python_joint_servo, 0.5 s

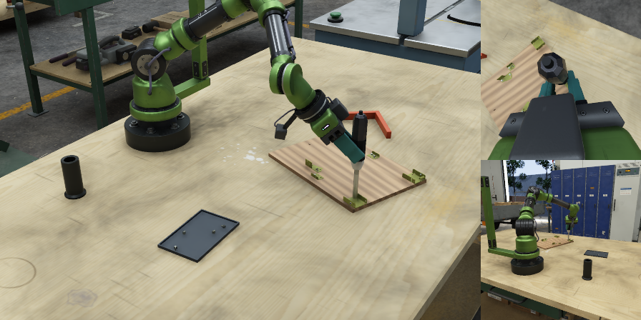R joints -32 54 -67 95 72 85 -127, 556 4 884, 51 41 -76, 63 -77 0, 28. Camera 1064 -1059 1503, -53 70 -48, 80 59 -2
arm.servo_j([-0.567, 0.946, -1.167, 1.660, 1.258, 1.486, -2.220])
arm.gripper.move(0.028)

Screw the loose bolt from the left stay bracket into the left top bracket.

arm.servo_j([-0.505, 0.932, -1.116, 1.676, 1.280, 1.532, -2.287])
arm.gripper.move(0.000)
